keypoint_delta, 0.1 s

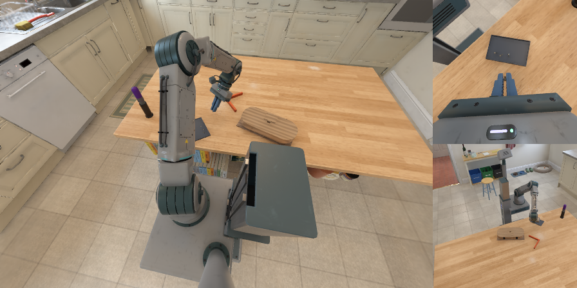R -14 564 577, -40 85 -34, -65 0 76, 6. Base. Head -80 58. Camera 667, 0 85 53, 100 0 0

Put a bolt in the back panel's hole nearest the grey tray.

R532485490540525541548525532 B500500500 E501500
